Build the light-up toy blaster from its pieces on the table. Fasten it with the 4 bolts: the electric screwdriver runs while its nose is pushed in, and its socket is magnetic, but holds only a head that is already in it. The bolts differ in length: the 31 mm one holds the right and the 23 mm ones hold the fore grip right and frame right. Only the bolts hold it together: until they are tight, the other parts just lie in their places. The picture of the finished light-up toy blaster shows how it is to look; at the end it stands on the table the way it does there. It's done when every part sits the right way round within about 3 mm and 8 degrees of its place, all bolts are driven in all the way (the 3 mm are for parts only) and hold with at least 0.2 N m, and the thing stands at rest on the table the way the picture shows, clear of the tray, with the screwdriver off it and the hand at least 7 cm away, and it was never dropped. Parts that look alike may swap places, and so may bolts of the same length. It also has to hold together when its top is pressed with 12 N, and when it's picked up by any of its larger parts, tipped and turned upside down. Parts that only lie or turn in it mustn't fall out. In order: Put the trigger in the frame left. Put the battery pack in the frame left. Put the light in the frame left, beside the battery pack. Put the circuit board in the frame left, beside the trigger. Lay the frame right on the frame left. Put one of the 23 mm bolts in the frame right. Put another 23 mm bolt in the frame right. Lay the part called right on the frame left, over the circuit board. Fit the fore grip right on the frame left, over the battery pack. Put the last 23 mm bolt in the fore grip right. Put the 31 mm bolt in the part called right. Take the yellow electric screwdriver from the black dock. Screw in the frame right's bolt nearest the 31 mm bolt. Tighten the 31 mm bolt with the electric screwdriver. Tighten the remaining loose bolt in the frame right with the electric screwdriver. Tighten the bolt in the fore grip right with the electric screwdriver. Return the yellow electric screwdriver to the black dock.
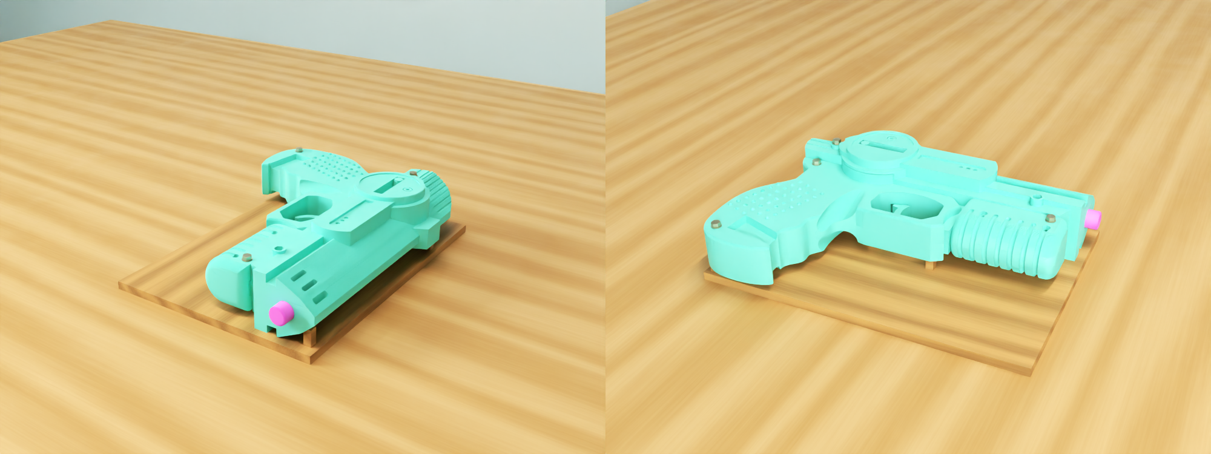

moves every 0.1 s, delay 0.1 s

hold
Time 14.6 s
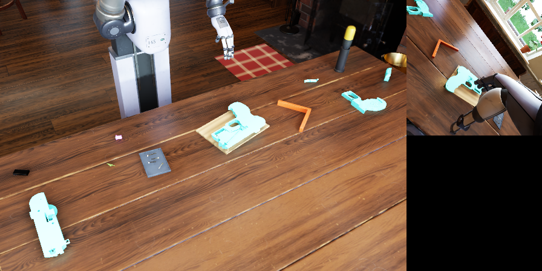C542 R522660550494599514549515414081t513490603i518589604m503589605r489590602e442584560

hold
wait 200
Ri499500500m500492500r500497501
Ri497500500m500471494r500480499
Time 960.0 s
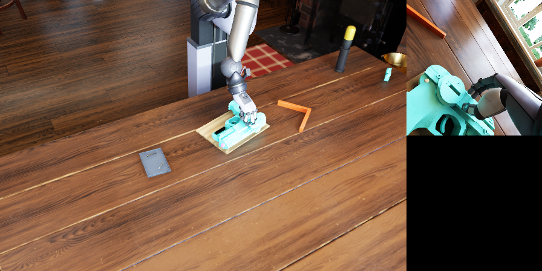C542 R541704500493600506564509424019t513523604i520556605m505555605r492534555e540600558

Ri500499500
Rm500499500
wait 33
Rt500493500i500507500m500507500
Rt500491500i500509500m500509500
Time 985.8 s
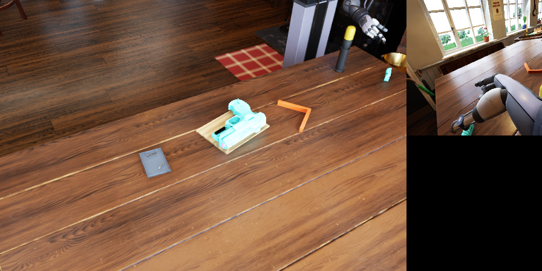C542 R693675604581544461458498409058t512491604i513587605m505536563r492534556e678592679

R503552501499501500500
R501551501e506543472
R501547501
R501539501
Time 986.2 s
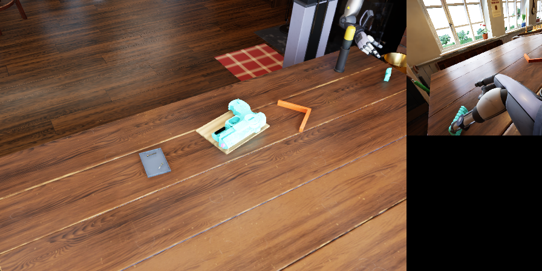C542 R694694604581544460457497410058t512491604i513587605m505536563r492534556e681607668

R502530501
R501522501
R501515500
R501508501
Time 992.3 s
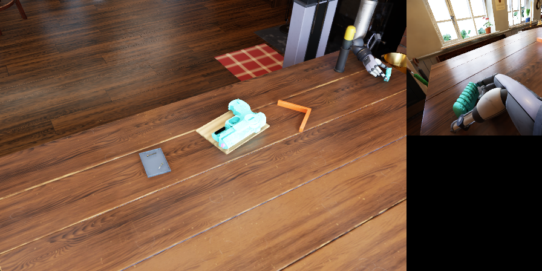C542 R708716597581543461458497409058t512491604i513587605m505536563r492534556e687630661

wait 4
Rt500504501i500498501
Rt500513501i500490501
Rt500514501i500488501
Rt500511500i500490500
Rt500499500i500501500
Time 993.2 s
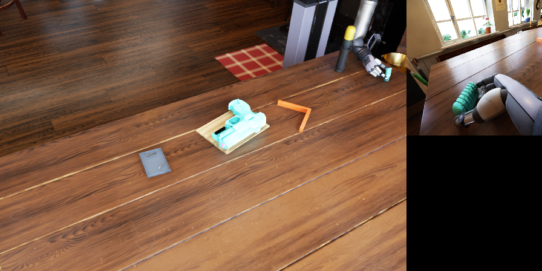C542 R708716597581544461458497409045t513500605i513579606m505536563r492534556e687630661

Rt500503501i500496501m501500499r500500499
Rt500508501i500491502m501500497r500500497
Rt500510501i500489501
Rt501511501m500500497
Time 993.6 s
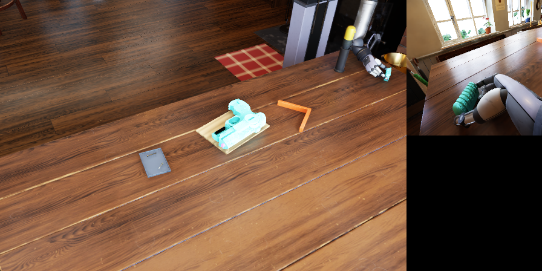C542 R708716597581544461458497409045t512500605i513579606m505536561r492534554e687630661

Rm500500497r500500498
Rr500500498
Rt500510500i501490501m500500497r500500498
Rr500500498
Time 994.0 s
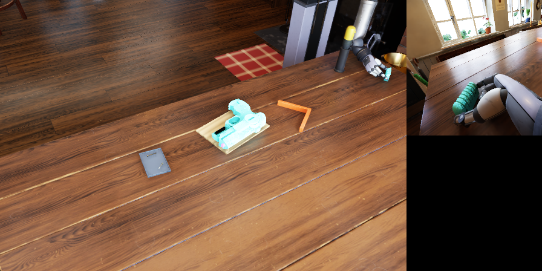C542 R708716597581544461458497409044t513501605i512578606m506536558r492534552e687630661

Rm500500497r500500498
Rr500501498
Rm500501498r500501498
hold
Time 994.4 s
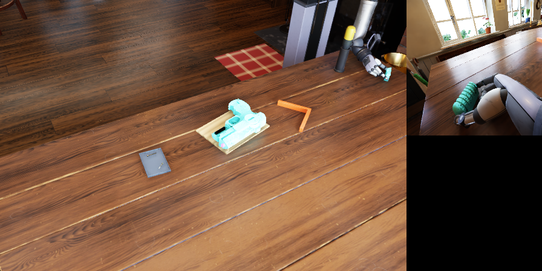C542 R708716597581544461458497409044t513501605i513578606m506536554r492534549e687630661

Rm500501499r500501499
Rr500501499
hold
Rr500501499
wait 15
Ri500490501
hold
hold
hold
Rt501510501
hold
hold
hold
hold
hold
hold
hold
R500498501
R500496501
R500494501t500510501
R500493501501500502500
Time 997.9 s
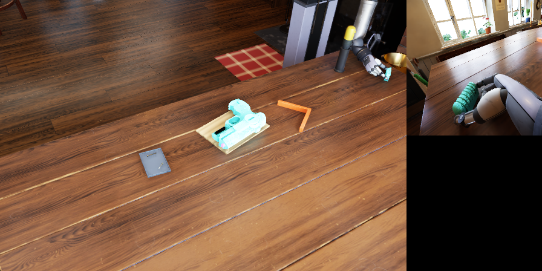C542 R708716597581544461458497409044t513501605i513578606m506538553r492537547e687630661

R501494501502500505500
R501494501505499510500e511485509
R502494500507500515500
R502494500508500518500
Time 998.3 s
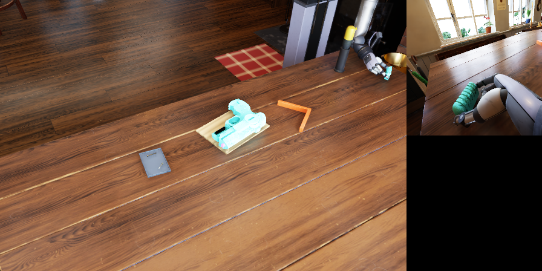C542 R708714597579549463459498409045t513501605i513578606m506538553r492537547e688627663

R502495500508500519500
R502495500508500519500
R503496500509500519500
R503496500509500519500
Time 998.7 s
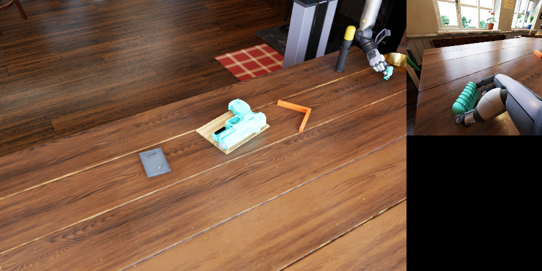C542 R708714597566569469459498409045t513501605i513578606m506538553r492537547e694620668

R503496500509500519500
R503497500508500519500
R503497499508500519500
R503498500508500519500
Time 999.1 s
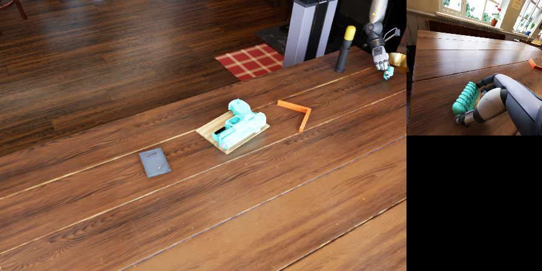C542 R708714597548585477460498408045t513501605i513578606m506538553r492537547e699617673

R503498500508500519500
R503499500508500519500
R503499499509500519500
R504500499509500519500
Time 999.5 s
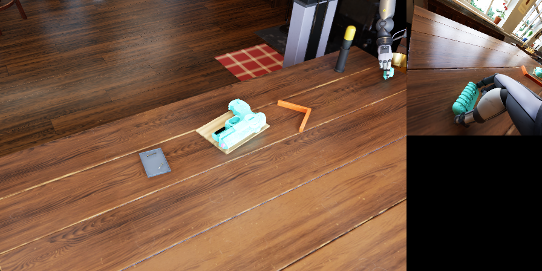C542 R708714597526596487460498408045t513501605i513578606m506538553r492537547e704617677

R504500499509500519500
R504501500508500519500
R504501500508500519500
R503501500508500519500
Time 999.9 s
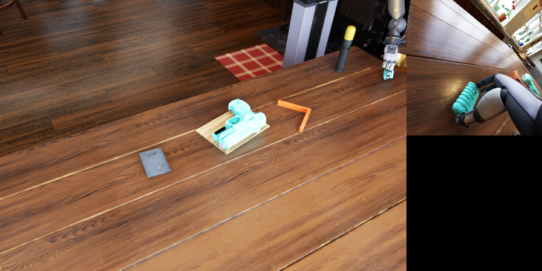C542 R708715597503600497461499408044t513501605i513578606m506538553r492537547e706621677

R503501499508500519500
R503502499508500519500
R503503500508500519500
R503503500509500519500
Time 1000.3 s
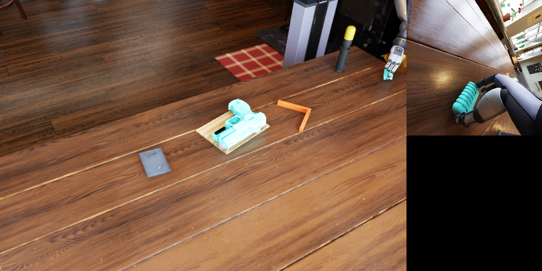C542 R708716597480598507461499408044t513501605i513578606m506538553r492537547e708629676

R502502500508500517500
hold
R500500501
hold
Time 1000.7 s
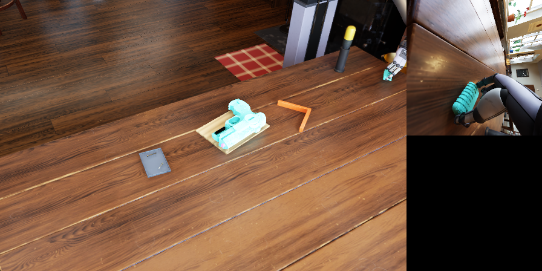C542 R708716597461590517461500408044t513501605i513578606m506538553r492537547e706640673

hold
hold
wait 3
R500500501
R500501501
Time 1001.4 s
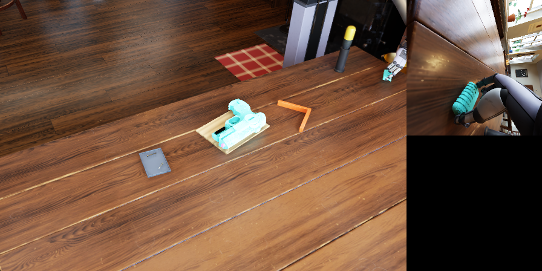C542 R708717597460590517461500408044t513501605i513578606m506538553r492537547e706640673

R500502501
R500502501
R500502501
R500502501
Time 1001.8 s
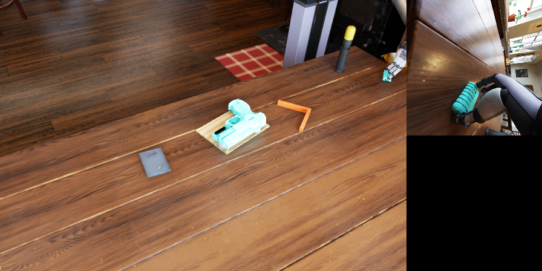C542 R708718597460590517461500408044t513501605i513578606m506538553r492537547e706641673

Rt500510500
hold
hold
hold
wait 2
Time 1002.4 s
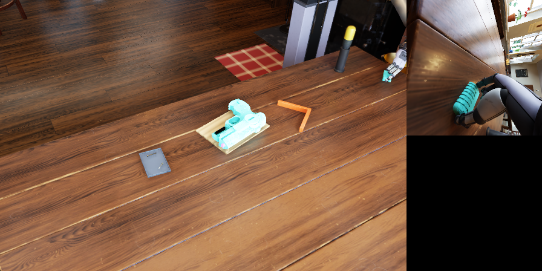C542 R708718597460590517461500408046t512499605i512579606m506538553r492537547e706641673

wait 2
Rt500505501i500495501
Rt500499500i500499500
Rt500499500i500501500
Rt500497500i500503500
Rt500497500i500504500
Rt500494499i500505499m500499502r500499502
Rt500494499m500500505r500499504
Ri500503499m500500505r500499504
Rt501498500m500500505r500499505
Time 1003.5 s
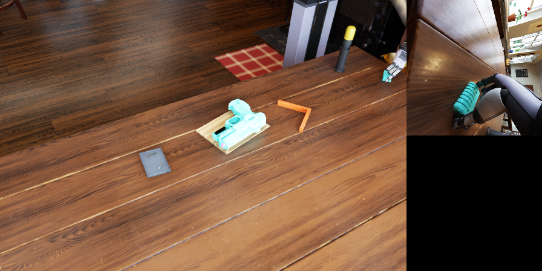C542 R708718597460590517461500408055t512494604i512585605m506537555r492536549e706641673

Rm500500504r500499504
Rm500500504r500499504
hold
hold
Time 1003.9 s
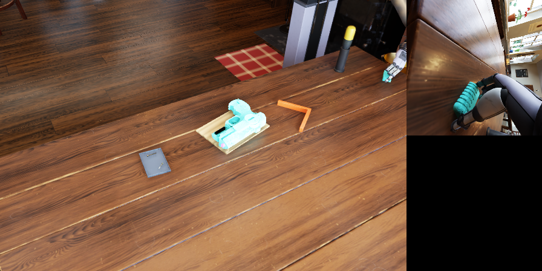C542 R708718597460590517461500408057t513492604i512585605m506537562r492534555e706641673

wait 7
R500497501
R500493500
R500487500
R500481500
R500479501
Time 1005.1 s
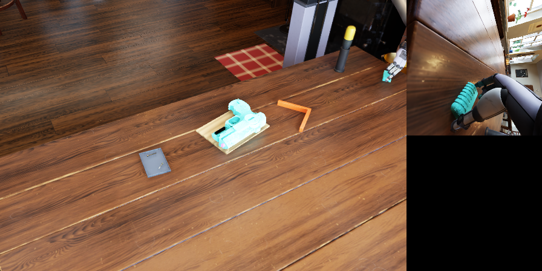C542 R708716597460590517461500408057t513492604i512585605m506537562r492534555e706640673

R500484501
hold
hold
hold
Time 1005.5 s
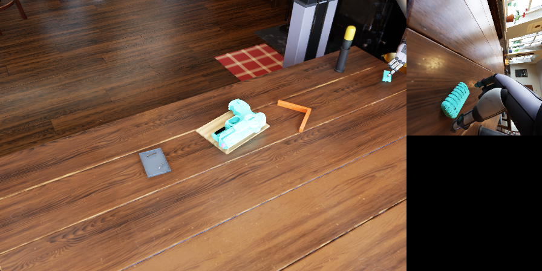C542 R708711597460590517461500408057t513492604i512585605m506537562r492534555e707636673

hold
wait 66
Re497498497
hold
Re493496494
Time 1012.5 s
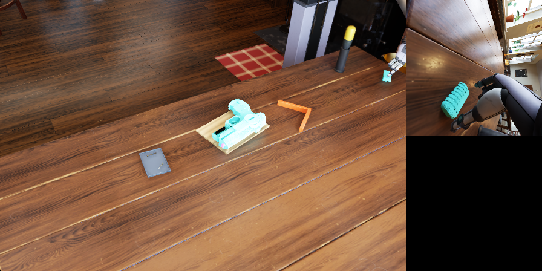C542 R708711597460590517461500408057t513492604i512585605m506537562r492534555e706636673

hold
hold
hold
hold
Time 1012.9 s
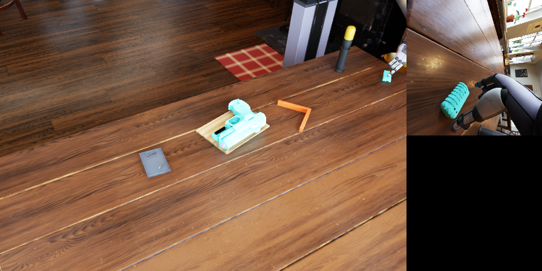C542 R708711597460590517461500408057t513492604i512585605m506537562r492534555e705635672

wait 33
R500498502498500497500
R500498502496500494500
R500498503494499490500
R499498503492499488500
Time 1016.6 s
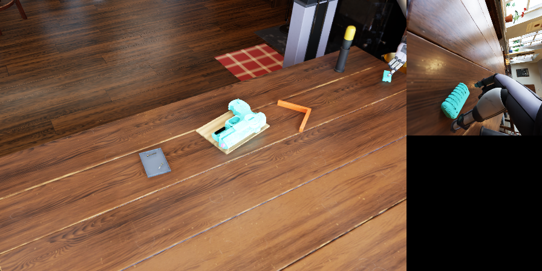C542 R708711597464592514461499408057t513492604i512585605m506537562r492534555e705633673

R498499503491499486500
R498499503490500485500e501478508
R498500503491500486500
R499502503492500487500
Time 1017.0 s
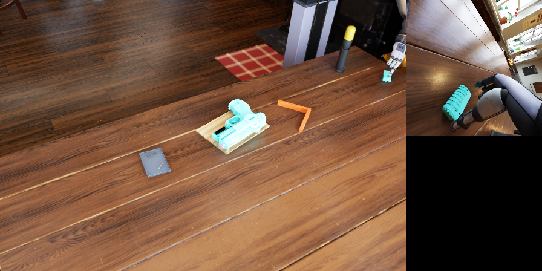C542 R709711597481598503461495408057t513492604i512585605m506537562r492534555e706625676

R499504503493500490500
R500505502495500492500
R500507502496500494500
R500508501
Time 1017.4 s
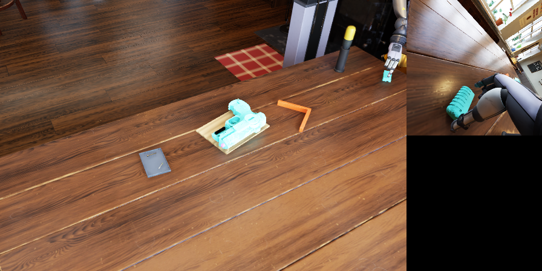C542 R709713597493600496461493408057t513492604i512585605m506537562r492534555e707622678

R500509501
R500507501
R500504501
hold
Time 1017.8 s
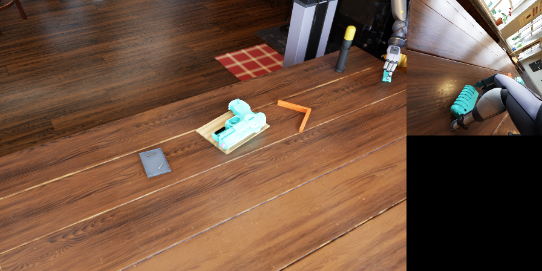C542 R709716597495600494461493408057t513492604i512585605m506537562r492534555e708624678

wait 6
R499500501
R499501501
hold
R500501500
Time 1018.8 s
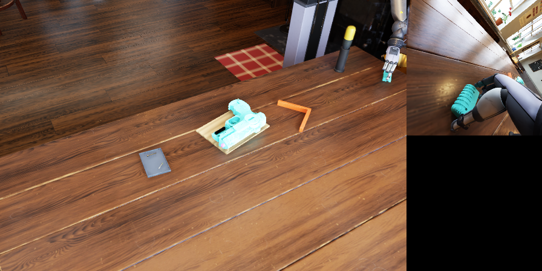C542 R709717597495600494461493408057t513492604i512585605m506537562r492534555e708624678

R500501500
R500502500
R500502501
R500502501
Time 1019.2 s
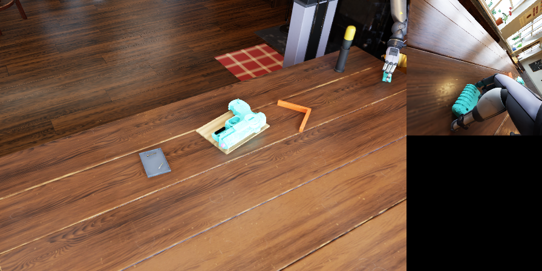C542 R709718597495600494461493408057t513492604i512585605m506537562r492534555e708625678

R500502501
R500503501
R500499501t500499500
hold
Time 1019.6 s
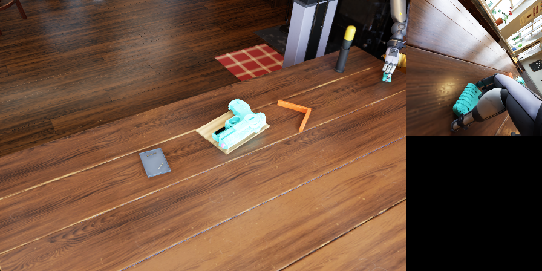C542 R709718597495600494461493408057t513491604i512585605m506537562r492534555e708626678

hold
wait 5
Rt499500500
Rt499501500i500499500
R501498501t500506502i501494502m500500499r500500499
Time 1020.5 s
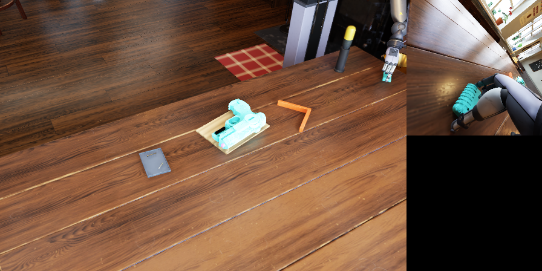C542 R709718597495600494461493408057t513491604i512585605m506537562r492534555e708626678

R501497501t500509502i500491502m500500497r500500497
Rt500511502i500491501
Rm500500497r500500498
Rt500507501i500495500m500500497r500500498
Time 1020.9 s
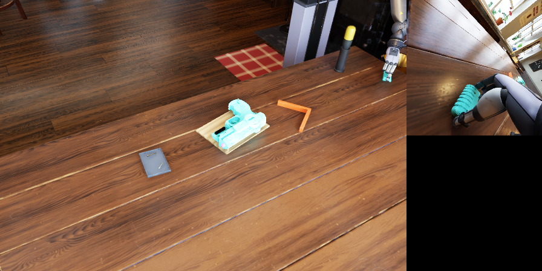C542 R709718597495600494461493408047t512498605i513577607m506537560r492534553e708625678

Rt500507501i500494500r500500498
Rt500507501m500500497r500500498
Rr500500498
Rt500508501m500500498r500500498
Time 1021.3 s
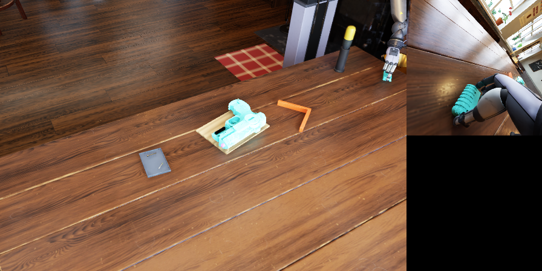C542 R709718597495600494461493408046t512499605i512576606m506537556r492534550e708625678

Ri501493501m500500498r500501498
Rm500500498r500501498
hold
Ri500493500m500501499r500501499
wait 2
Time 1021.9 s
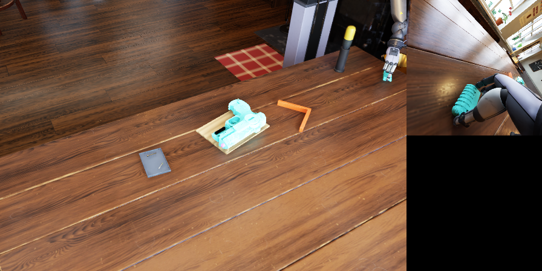C542 R709718597495600494461493408045t512499605i513576606m506537553r492535547e708625678

hold
hold
Ri500493501
hold
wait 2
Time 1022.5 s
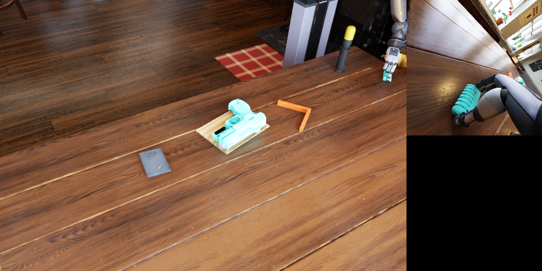C542 R709718597495600494461493408046t512499605i513577606m506538553r492536547e708625678

hold
hold
hold
Ri501492500
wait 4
Rt501508501
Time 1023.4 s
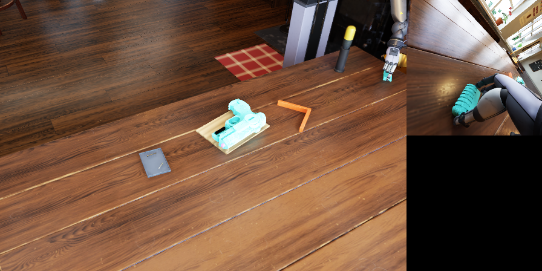C542 R709718597495600494461493408046t513499605i513576606m506538553r492536547e708625678

hold
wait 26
R500493501
R500484501
R500472501t501507500
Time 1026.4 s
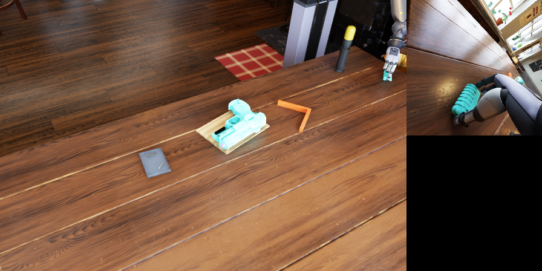C542 R709717597495600494461493408045t513499605i513576606m506538553r492536547e708625678

R499463501
R500460502i500491500
R500464503t500508500
R501475503t500509500i500491500
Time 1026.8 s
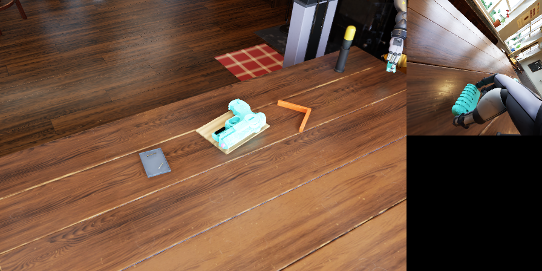C542 R709704597495600494461492408046t513499605i513575606m506538553r492536547e707617680

R501487502t500510501
R500495501
hold
hold
hold
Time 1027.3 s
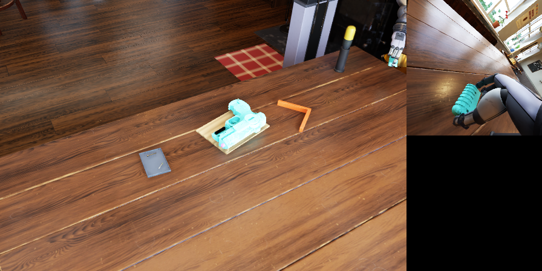C542 R709700597495600494461493408045t513499605i513575606m506538553r492536547e705612682

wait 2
Rt499509501
B501497500
B501491500
B502485500
B504479500
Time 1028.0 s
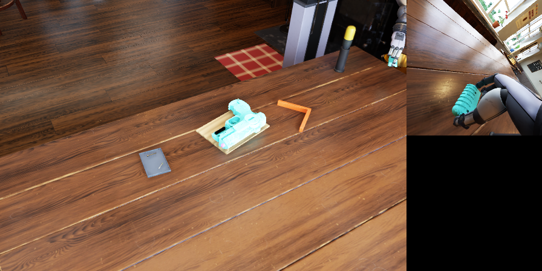C542 R708700597494600494461492408045t513499605i513575606m506538553r492536547e704612681

R499499500 B505472500
B505466500
B506461500
B508456500
